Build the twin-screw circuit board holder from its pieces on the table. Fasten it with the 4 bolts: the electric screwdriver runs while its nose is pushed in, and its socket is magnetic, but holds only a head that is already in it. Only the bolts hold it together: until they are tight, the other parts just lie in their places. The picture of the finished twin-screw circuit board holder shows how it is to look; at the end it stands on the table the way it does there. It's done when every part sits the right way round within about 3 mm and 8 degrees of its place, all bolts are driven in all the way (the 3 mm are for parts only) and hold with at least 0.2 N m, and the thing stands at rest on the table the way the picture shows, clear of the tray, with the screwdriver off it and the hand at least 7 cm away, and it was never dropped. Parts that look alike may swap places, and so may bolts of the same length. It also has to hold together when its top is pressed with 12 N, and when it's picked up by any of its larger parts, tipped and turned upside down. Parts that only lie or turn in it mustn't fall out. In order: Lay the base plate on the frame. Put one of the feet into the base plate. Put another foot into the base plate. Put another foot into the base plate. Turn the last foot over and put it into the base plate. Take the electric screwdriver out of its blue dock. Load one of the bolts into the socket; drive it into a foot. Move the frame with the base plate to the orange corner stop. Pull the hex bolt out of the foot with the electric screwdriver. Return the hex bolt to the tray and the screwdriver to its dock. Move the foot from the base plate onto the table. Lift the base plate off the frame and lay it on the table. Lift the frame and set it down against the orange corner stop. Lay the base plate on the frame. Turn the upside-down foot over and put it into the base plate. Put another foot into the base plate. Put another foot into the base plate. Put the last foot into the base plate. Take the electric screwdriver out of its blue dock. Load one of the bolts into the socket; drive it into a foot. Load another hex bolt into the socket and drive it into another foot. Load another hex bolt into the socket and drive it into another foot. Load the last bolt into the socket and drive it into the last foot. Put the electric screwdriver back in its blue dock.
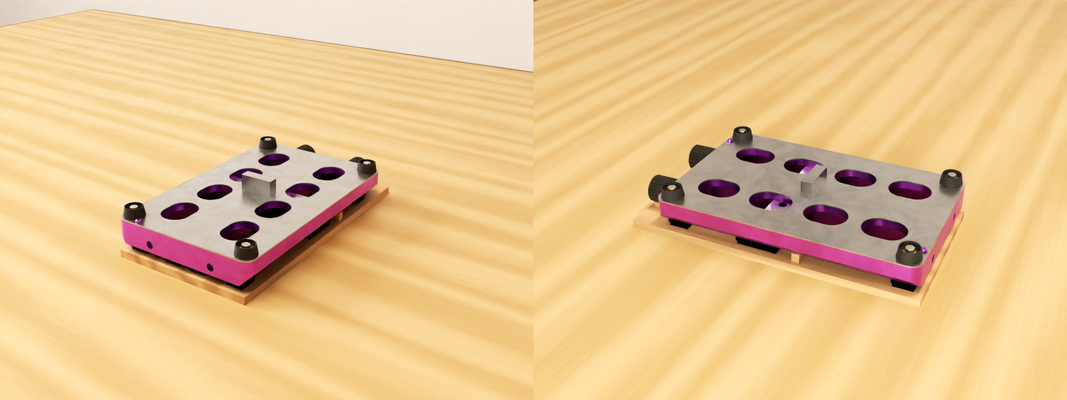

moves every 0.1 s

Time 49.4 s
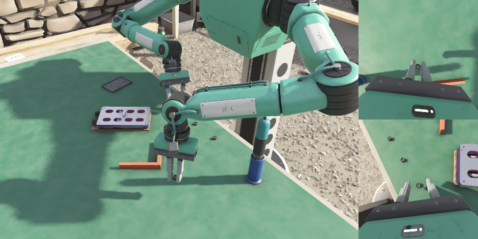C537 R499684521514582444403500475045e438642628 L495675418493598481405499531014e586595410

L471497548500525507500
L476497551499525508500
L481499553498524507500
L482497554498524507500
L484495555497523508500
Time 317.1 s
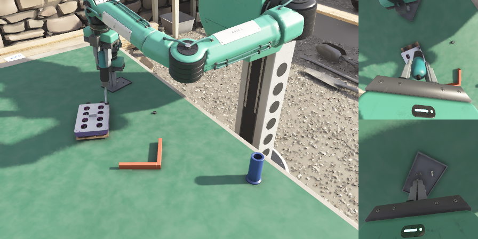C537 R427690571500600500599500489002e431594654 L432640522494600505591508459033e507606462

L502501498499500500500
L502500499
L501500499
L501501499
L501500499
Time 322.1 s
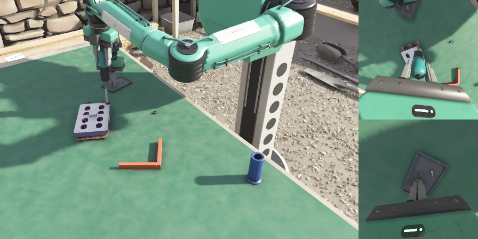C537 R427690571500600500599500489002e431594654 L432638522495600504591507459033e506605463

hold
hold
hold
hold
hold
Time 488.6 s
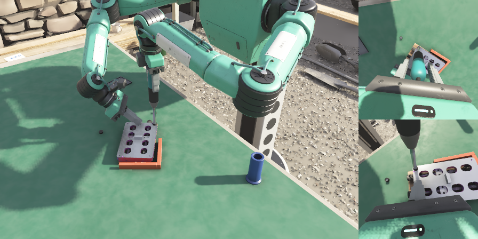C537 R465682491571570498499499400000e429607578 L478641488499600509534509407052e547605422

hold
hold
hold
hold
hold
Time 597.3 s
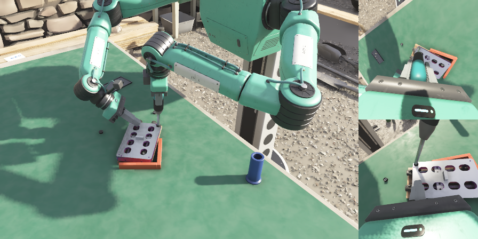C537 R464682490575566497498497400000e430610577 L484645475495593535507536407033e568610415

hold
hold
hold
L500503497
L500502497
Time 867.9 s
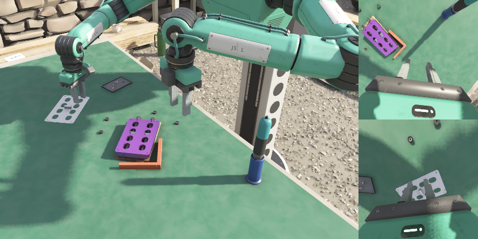C537 R403676520500600501462501407030e432617609 L501624429500600501558501418044e591580410

R461505521499480500500
R468512517499484500500
R479517512500489501500
R492516506
R500511502
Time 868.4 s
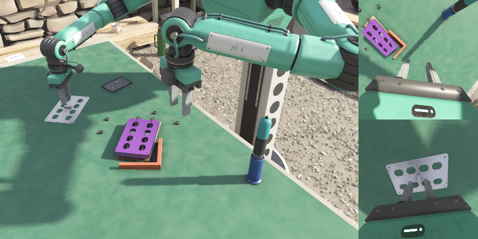C537 R389682528500600500486500401030e431617610 L500624429500600501558500418044e591580410

hold
R501500501500500500500
hold
hold
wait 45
R500501500500500500496
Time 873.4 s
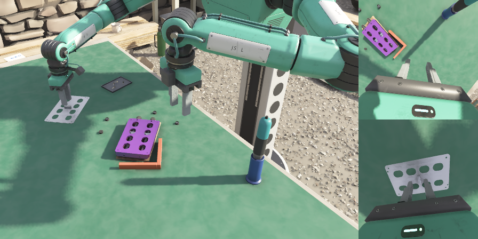C537 R389684528500600501486501401030e432617610 L501624429500600501558500418044e591580410

R500507500
R501513500499500500500
R501514500
R500512501
R501506501
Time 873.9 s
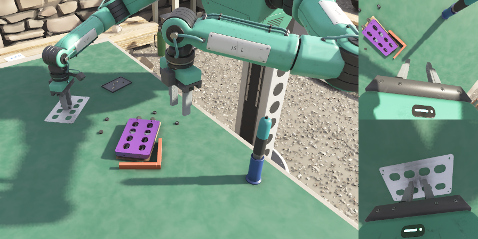C537 R389690527500600500486500401026e433619609 L500624429500600501558500418044e591580410

R501502501
hold
hold
R501498501500500500474
hold
hold
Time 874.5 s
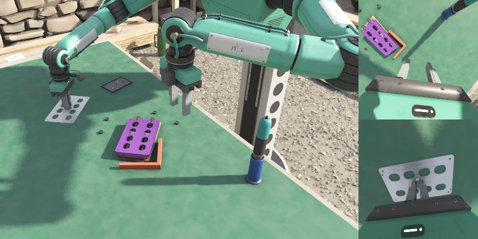C537 R389690527500600500486500401008e433619609 L501624429500600501558500418044e591580410

hold
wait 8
R501492501
R501483501
R502471500
R505463498
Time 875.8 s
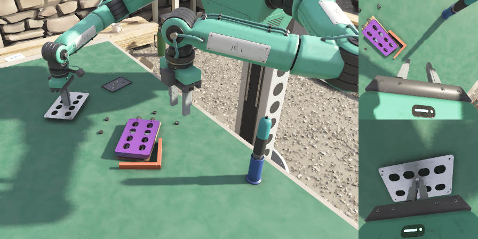C537 R389684528500600500486500401008e432617610 L500624429500600501558500418044e591580410

R511465491
R519475484
R526486478
R528492477
R530495477e505507483
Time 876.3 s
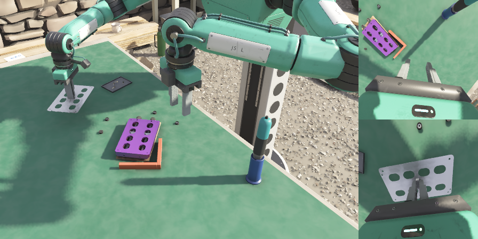C537 R399673519500600500486500401008e431614607 L501624429500600501558500418044e591580410

R531494478
R530495477
R528495476
R528495475
R527494475
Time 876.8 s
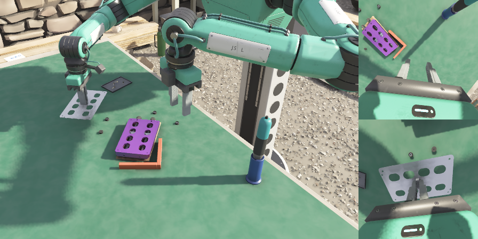C537 R415671506500600500486500401008e433617598 L501624429500600501558500418044e591580410

R527495476
R528495477
R528495477
R527495477e509504476
R527495478
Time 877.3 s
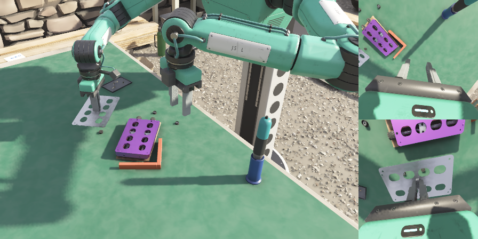C537 R429669493500600500486500401008e436618586 L501624429500600501558500418044e591580410

R529495479
R528494479
R527494479
R521494482
R515495486
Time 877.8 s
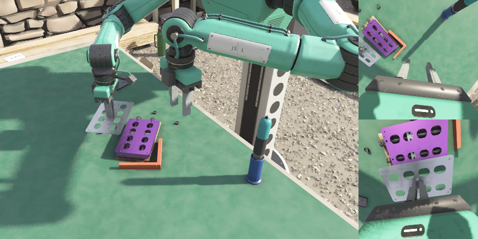C537 R443666481500600500486500401008e441618574 L501624429500600501558501418044e591580410

R508497492
R503498498
hold
hold
hold
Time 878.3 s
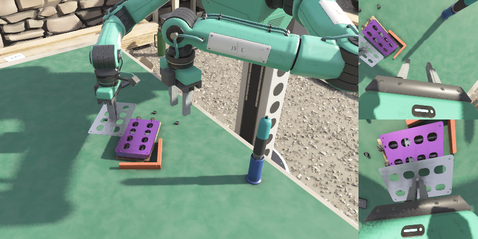C537 R445666479500600500486500401008e442618572 L501624429500600501558501418044e591580410

hold
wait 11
R503500501
R511504500
R520509499
R530515497500501501500e513515493
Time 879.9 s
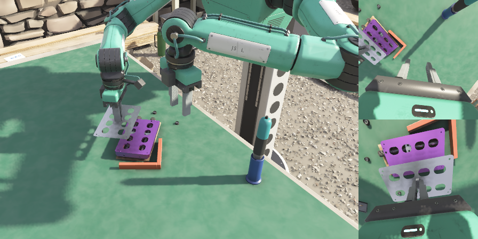C537 R450669478500600500486500401008e443619571 L501624429500600501558501418044e591580410

R537520495
R538521495
R530518497
R517515499
R506512501
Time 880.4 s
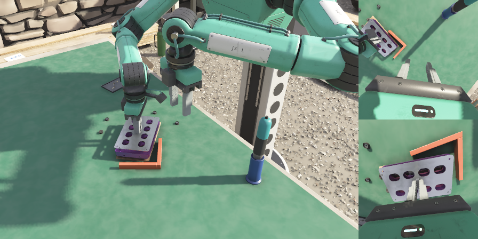C537 R465679476499600500485500401008e450627568 L501624429500600501558501418044e591580410

R501506502
hold
hold
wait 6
R500500501
R500503500499500499500
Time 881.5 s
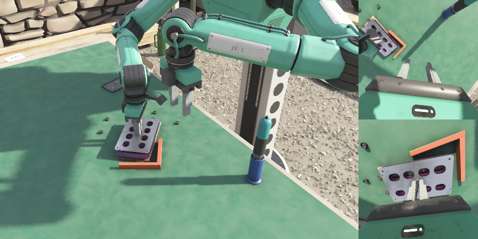C537 R465681476499600500485500401008e450627568 L501624429500600501558501418044e591580410

R501504500
R501504501
R501503501
R500504500
R500499501
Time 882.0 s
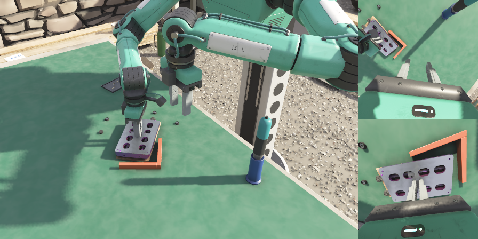C537 R465683476500600500486500401008e450628568 L501624429500600501558501418044e591580410

hold
hold
hold
hold
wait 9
R501499501500500500519
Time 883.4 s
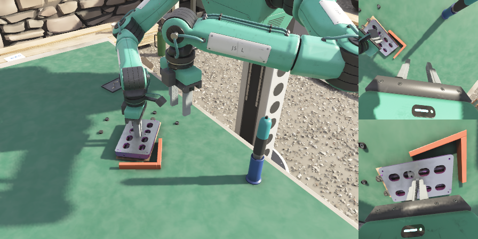C537 R465683476500600500486500401008e450628568 L501624429500600501558501418044e591580410

hold
hold
hold
R500499501
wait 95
R500491502
R498480502499500499518
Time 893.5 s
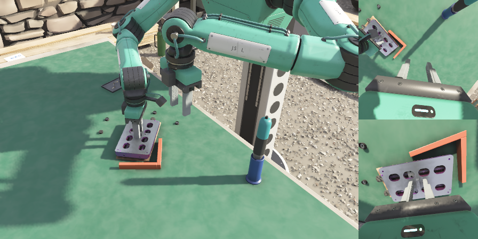C537 R465682476500600500486500401027e450628568 L501624429500600501558501418044e591580410

R485476506497502493500
R471478513496503485500
R460486517495504479500
R455494516495505477500
R454500517495505477500
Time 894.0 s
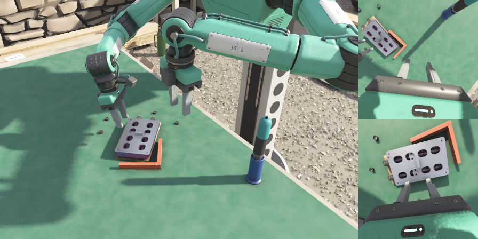C537 R449673481527596492479498402045e443626579 L500624429500600501558500418044e591580410

R455503518495505477500e498503509
R463511517496504480500
R474520513497503485500
R486522507499502492500
R495518504500501497500
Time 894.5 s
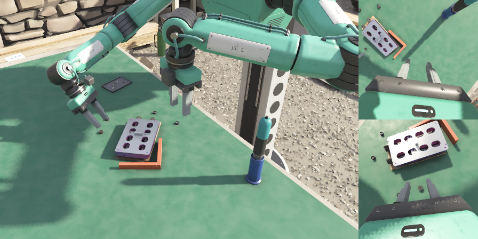C537 R432680488555582484473500404045e444627580 L501624429500600501558500418044e591580410

R500510502
hold
R501500501
hold
hold
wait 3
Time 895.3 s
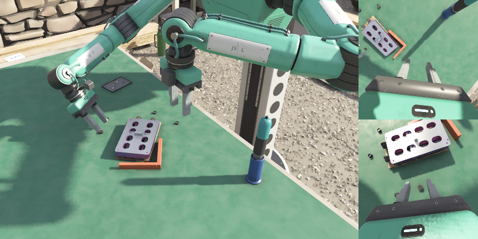C537 R432683488555582484472500404045e444628580 L501624429500600501558501418044e591580410

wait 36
R500499501500500500482
R500501501
R500503501
R500505501
R500505501
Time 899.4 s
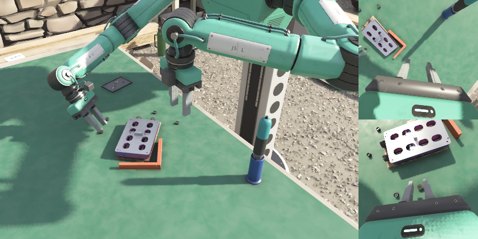C537 R432685488555582484472500404027e445628579 L501624429500600501558501418044e591580410

R500505502
R499505502
R499505501
R500505500
R501505501
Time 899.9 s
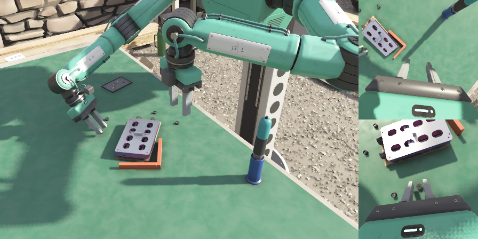C537 R431688488555582484472500404027e446628578 L501624429500600501558501418044e591580410

R501505502
R501505502
R501504502
R501499501
hold
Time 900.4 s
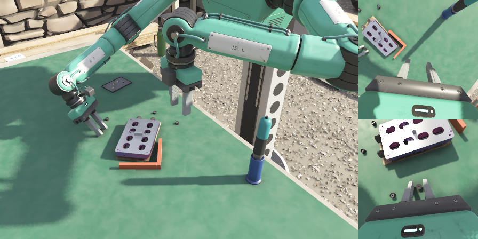C537 R431690488555582484472500404027e446628577 L501624429500600501558501418044e591580410

hold
R500499502
hold
hold
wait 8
R501499501500500500494
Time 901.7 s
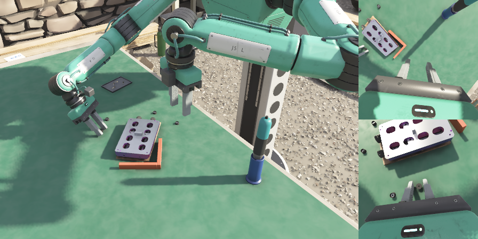C537 R431690488555582484472500404027e446629577 L501624429500600501558501418044e591580410

R501498501
R501498501499500500494
R500498501499500500494
hold
R501499501500500500495
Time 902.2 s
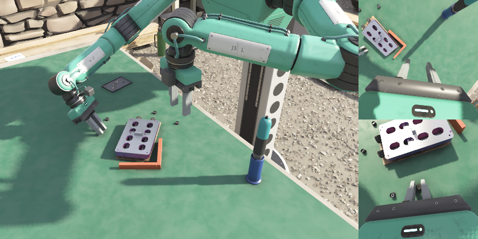C537 R431689488555582484472500404016e446629578 L501624429500600501558501418044e591580410

R501499501
R501499501500500500495
R500499502500500500504
hold
hold
R501499501
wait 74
R500495501 L500495501
R500488501e501488496 L500488501e497490500
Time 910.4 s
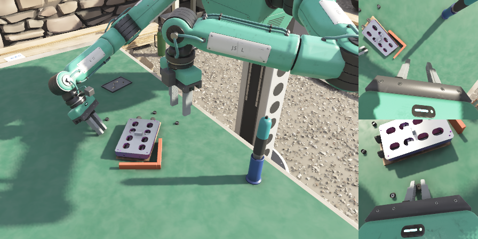C537 R431689488555582484473500404015e446628578 L501623429500600501558501418044e591580410

R500480502e501479496 L500480502e498481500
R501474502e502471495 L501474503e498474500
R501471502e501469496 L501471502e498472500
R500467501e502466495 L501468501e497469500
R500467502e503464495 L500467501e497468500
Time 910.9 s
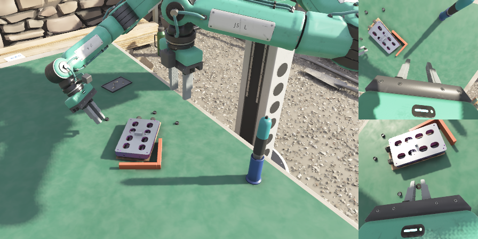C537 R431675488555582484473500404015e445616578 L501610429500600501558501418044e591566410

R501469502e505464494 L500468502e497470501
R501473502e507467494 L500473502e497475501
R501479502e509472493 L501479502e497481501
R501487502e509480493 L501487501
Re508488493 Le498495501
